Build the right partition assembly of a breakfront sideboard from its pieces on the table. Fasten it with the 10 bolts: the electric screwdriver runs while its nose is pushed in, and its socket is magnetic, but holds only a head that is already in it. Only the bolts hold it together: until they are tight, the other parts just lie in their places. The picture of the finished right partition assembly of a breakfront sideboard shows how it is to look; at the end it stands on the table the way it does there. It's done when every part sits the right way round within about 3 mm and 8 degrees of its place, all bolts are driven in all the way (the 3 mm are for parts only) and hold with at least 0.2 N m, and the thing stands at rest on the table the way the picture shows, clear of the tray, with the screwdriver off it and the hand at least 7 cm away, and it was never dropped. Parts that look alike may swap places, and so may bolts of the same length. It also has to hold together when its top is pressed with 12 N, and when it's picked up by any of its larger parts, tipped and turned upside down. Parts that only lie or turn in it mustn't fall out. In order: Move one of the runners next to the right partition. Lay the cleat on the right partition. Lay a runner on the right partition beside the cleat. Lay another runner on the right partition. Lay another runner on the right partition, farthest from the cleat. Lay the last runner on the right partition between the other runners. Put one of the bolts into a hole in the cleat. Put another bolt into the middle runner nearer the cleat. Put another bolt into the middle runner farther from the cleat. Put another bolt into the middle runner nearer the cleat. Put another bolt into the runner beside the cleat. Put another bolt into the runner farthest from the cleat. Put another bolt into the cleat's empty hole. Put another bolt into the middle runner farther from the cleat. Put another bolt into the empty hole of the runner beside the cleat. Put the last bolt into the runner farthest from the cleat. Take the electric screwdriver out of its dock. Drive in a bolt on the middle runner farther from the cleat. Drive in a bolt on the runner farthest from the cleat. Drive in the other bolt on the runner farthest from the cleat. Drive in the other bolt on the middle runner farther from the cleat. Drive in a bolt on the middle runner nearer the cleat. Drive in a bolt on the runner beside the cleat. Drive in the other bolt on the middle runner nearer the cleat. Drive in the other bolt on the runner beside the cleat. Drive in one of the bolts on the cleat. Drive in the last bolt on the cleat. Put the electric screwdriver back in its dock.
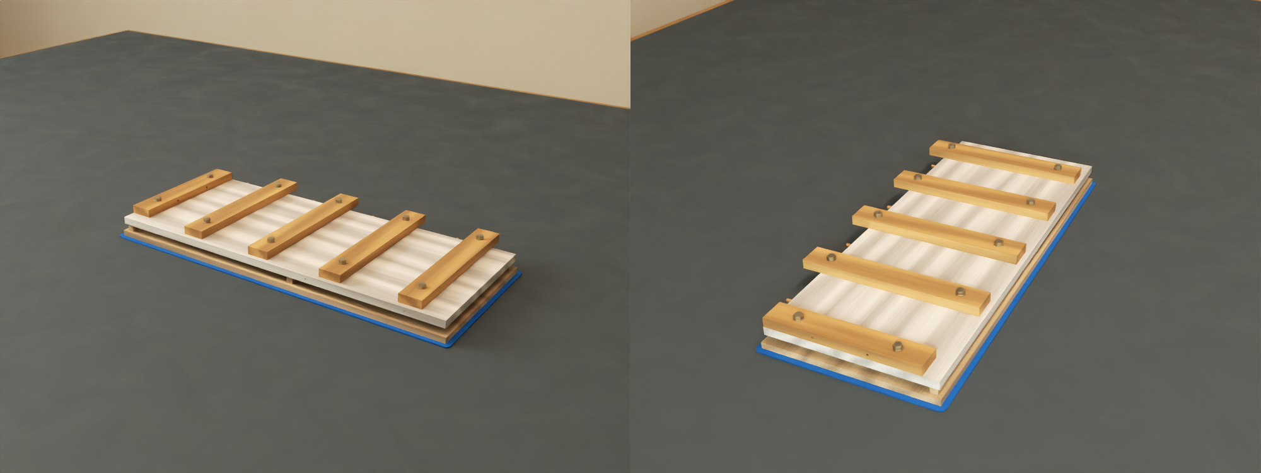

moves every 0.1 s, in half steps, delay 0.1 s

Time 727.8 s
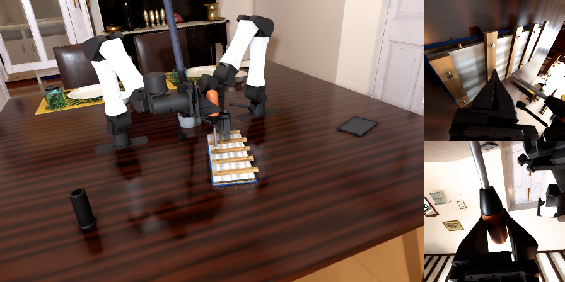C528 R498592483595499531469501595037 L504630499493576435489435425000

hold
hold
hold
hold
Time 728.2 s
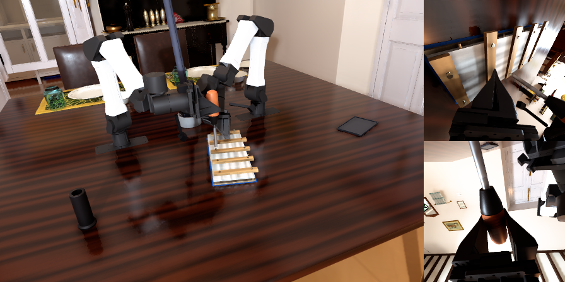C528 R498592483595499531469501595037 L504630499493576435489435425000

hold
hold
hold
hold
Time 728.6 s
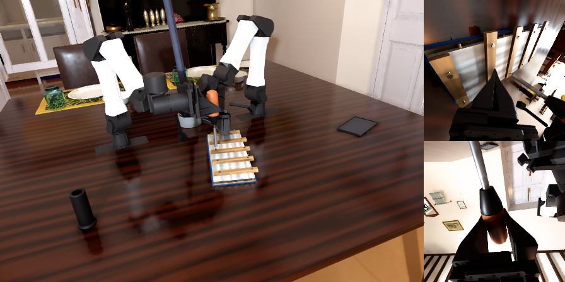C528 R498592483595499531469501595037 L504630499493576435489435425000

hold
hold
hold
hold
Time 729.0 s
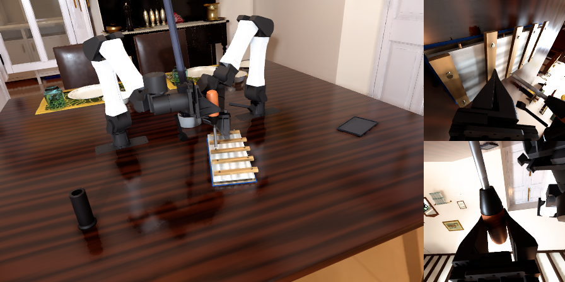C528 R498592483595499531469500595037 L504630499493576435489435425000

hold
hold
hold
hold
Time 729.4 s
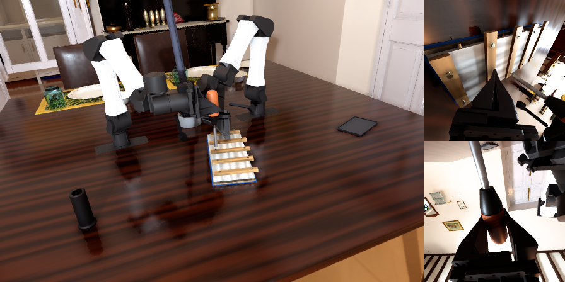C528 R498592483595499531469500595037 L504630499493576435489435425000

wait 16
R504470493489502488500
R506470487489504488500
R506472484
R508472485491504489500
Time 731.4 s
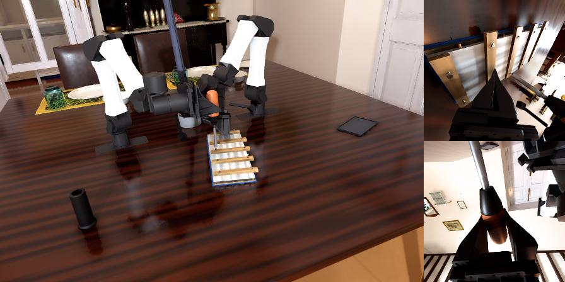C528 R498592483595499530470500595037 L504630499493576435489435425000

R508472485
R508472485
R505486491494502495500
R500502497500500500500
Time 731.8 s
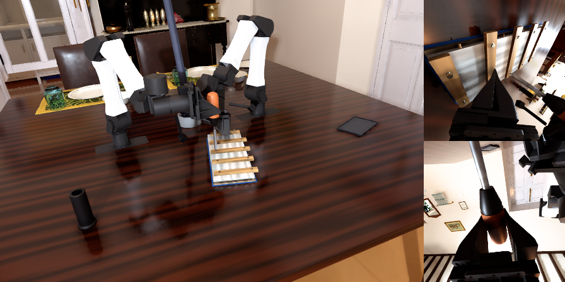C528 R498593482595500530470499595037 L504630499493576435489435425000

R499510499503500503500
R500510500
hold
hold
hold
R499510499
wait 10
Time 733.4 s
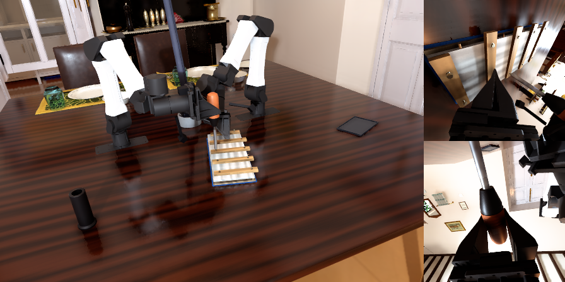C528 R498593483595500530470499595037 L504630499493576435489435425000

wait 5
R500506500
R502496504499496499500
R503488505496494496500
R503488505
R503488505498496496500
R503490505
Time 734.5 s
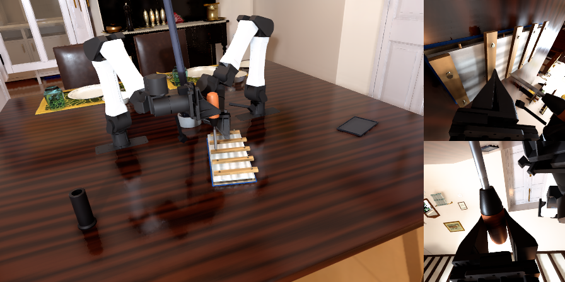C528 R498593484595500532468499595037 L504630499493576435489435425000

R503492505497496497500
R500502503500498500500
R499510501504498504500
R497512503
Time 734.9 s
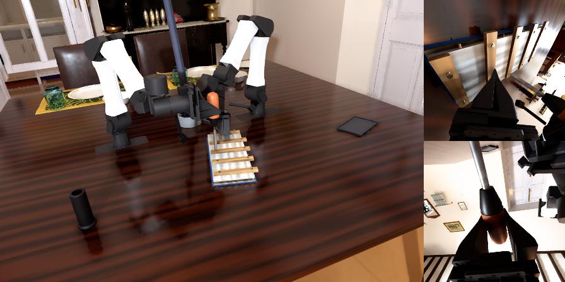C528 R498594483595500532468499595037 L505630499493576435489435425000

R499510504503498505500
hold
hold
R497508503
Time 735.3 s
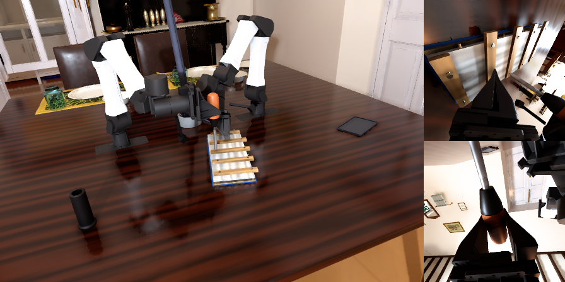C528 R498594483595501532468499595037 L504630499493576435489435425000

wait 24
R495520503507500507500 L515542534522502493500
R495536503512500513500 L509530524515502495500
R491550508514500518500 L504516514508502497500
R487564512518500522500 L500502503503500500500
R482578514522500527500 L497484500499500501500
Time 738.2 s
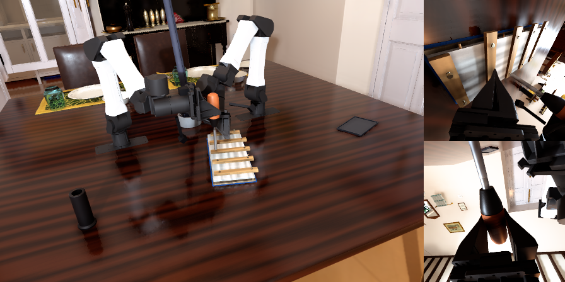C528 R498594483595501532468499595037 L505630499493575435489434425000

R477590517525500530500 L496466499497498503500
R477592517526500531500 L498456496502494513500
R477592520 L497456492507490522500
L497472495515486534500
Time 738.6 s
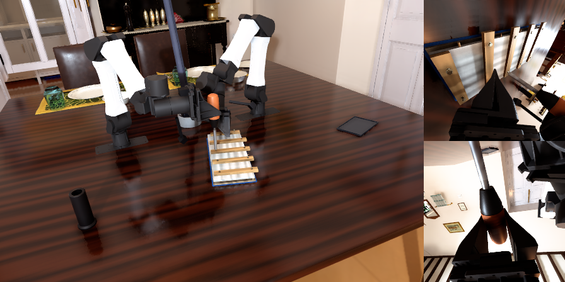C528 R498595484595501532468499595037 L505626499491576436493436424000

L501486496520482541500
L504492498524478545500
L500490500526476549500
L496490502529474549500
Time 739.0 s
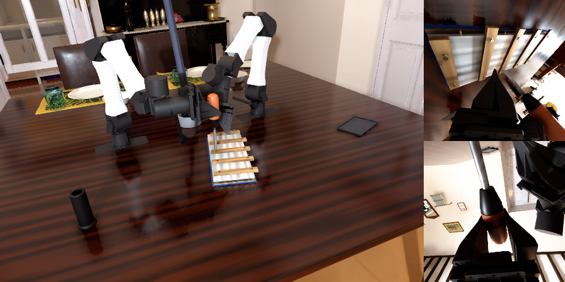C528 R498595484595501532468499595037 L505625499478581446519449416000

L495494503533474548500
L493494505536474547500
L495496506538476544500
R478592518 L493500507542476543500
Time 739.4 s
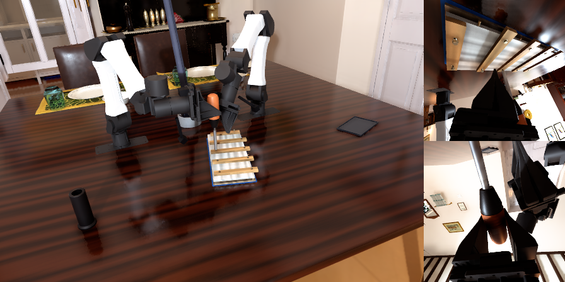C528 R498595484595501532468499595037 L504624500460582459545478414000

L493500507545476540500
L492498506546476538500
R477590517 L493496505548476537500
L493496502546476535500
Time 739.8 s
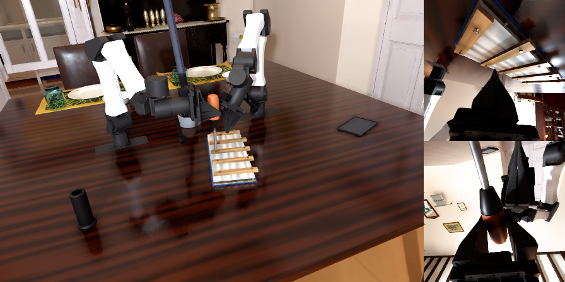C528 R498596484595501532468499595037 L503624502444579475559517421000

L494494500546474535500
L496490496545476534500
L498486493542478531500
L499490492534480528500
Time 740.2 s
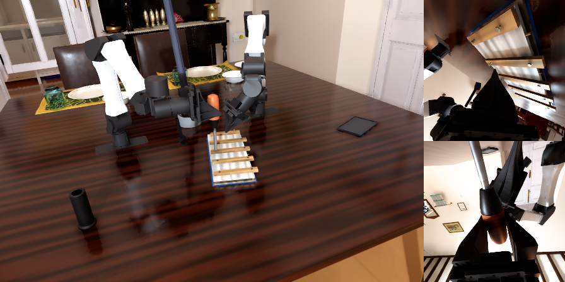C528 R498596484595501532468499595037 L502623502430571488563552441000

R478592518 L499498492530482524500
L501514493524486518500
L501530496518492513500
L500532497
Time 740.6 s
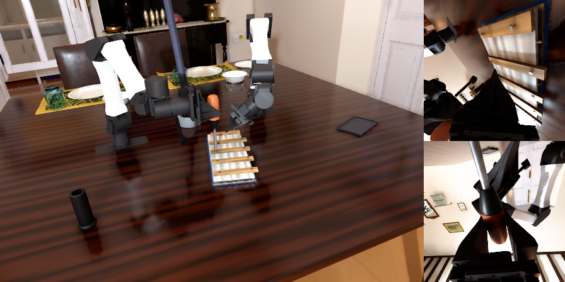C528 R498596484595501532468499595037 L503624501422563492560569458000

L499528501
L502522504
L503518505504498501500
L506520505504498498500
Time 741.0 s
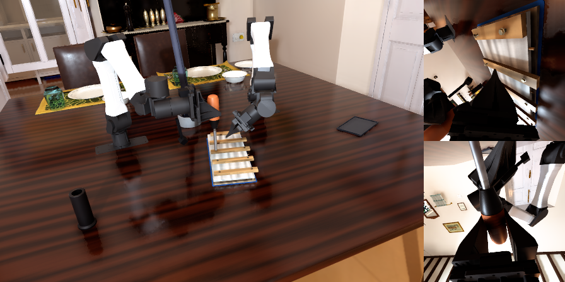C528 R498596484595501532468499595037 L503628500422562493559570460000

L509524505505498494500
R478592518 L513532506504498490500
L517540507505498486500
R477590517 L520542507
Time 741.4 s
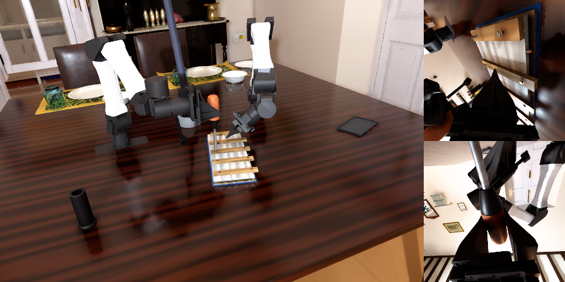C528 R498596484595501532468499595037 L503629501422562493559570460000

hold
hold
R478590518
hold
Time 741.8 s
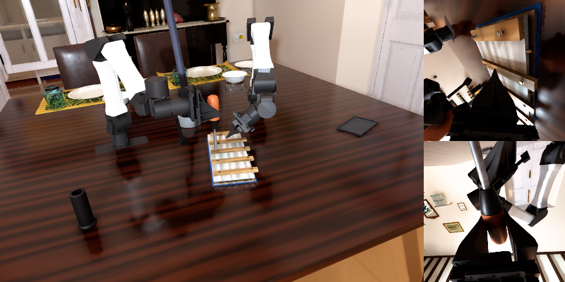C528 R498596484595501532468499595037 L503629501422562493559570460000

hold
hold
hold
hold
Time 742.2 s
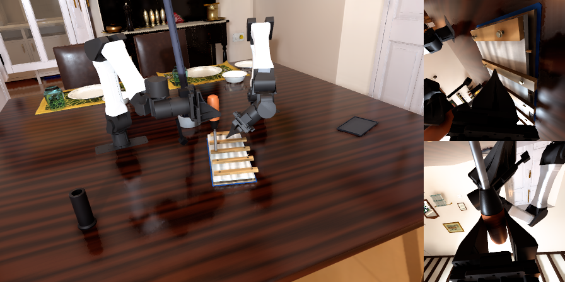C528 R498596484595501532468499595037 L503629501422562493559570460000

R478592518
hold
R477590517
hold
